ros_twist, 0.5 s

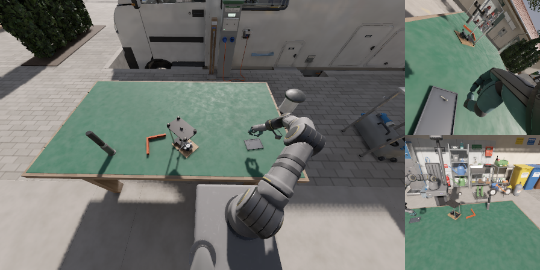R 517 -157 85, 3 7 -100, 31 95 7, 0, tips 15 31 90, 16 48 91, 5 37 62. Base. Head 1 55. Camera 12 159 799, 57 1 -82, 2 -100 0

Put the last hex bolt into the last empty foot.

twist: {linear: {x: 0.001, y: 0.000, z: -0.086}, angular: {x: 0.00, y: 0.00, z: 0.00}}
gripper: {position: 0.000}
thumb: {thumb_x: 0.000, thumb_y: 0.000, thumb_z: 0.000}
index: {index_x: 0.000, index_y: 0.000, index_z: 0.000}
middle: {middle_x: 0.000, middle_y: 0.000, middle_z: 0.000}
cmd_vel: {linear: {x: 0.000, y: 0.000}, angular: {z: 0.000}}
head: {pan: 0.00, tilt: 0.00}
